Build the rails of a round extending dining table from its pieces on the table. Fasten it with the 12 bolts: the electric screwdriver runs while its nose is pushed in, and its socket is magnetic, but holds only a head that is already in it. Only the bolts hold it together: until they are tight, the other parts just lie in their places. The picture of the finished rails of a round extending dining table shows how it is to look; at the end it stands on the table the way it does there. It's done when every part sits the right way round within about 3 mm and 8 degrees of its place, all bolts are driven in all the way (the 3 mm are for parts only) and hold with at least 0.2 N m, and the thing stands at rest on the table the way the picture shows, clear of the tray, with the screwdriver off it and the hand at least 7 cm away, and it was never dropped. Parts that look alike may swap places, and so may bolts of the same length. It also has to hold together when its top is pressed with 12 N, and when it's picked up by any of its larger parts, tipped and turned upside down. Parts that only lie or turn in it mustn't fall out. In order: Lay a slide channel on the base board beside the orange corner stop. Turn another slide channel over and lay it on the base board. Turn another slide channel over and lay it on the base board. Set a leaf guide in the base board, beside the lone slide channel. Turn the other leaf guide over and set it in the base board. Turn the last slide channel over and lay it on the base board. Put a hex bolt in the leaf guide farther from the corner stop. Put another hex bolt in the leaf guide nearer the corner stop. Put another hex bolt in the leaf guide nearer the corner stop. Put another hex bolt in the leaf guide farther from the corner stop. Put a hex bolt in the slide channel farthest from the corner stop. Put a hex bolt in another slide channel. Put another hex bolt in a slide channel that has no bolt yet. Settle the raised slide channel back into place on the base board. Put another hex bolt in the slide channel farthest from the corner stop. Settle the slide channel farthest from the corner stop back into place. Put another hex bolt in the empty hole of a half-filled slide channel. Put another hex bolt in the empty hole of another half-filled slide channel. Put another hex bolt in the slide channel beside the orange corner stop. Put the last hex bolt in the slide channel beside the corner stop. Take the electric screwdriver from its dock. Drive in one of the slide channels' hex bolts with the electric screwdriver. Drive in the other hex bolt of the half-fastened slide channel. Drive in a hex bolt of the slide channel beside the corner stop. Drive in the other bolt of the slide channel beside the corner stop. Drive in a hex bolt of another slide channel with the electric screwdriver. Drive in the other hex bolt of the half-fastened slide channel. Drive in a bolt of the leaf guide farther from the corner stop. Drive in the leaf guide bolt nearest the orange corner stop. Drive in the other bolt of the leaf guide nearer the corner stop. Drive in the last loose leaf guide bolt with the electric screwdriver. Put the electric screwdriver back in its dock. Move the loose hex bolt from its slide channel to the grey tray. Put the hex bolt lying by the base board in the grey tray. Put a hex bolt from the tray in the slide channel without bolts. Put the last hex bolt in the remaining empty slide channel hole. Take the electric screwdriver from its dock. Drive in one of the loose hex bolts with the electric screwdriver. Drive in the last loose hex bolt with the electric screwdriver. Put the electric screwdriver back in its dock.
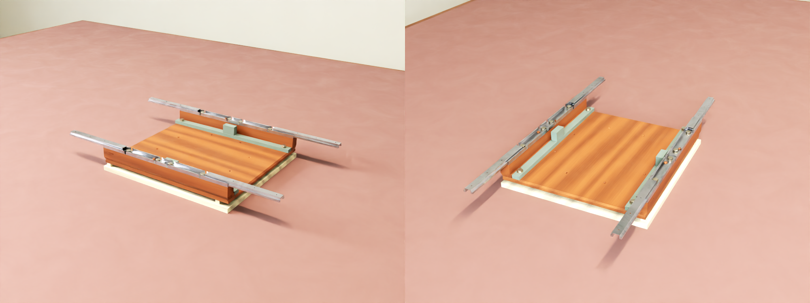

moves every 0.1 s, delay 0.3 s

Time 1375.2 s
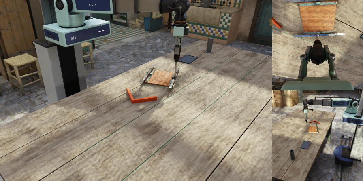C530 R556604540500600501533499594037e534548549

hold
hold
hold
R500504500
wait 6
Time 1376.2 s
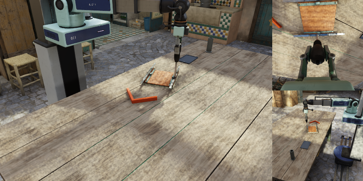C530 R556604541500600501533499594037e534548549

hold
hold
hold
R500505500
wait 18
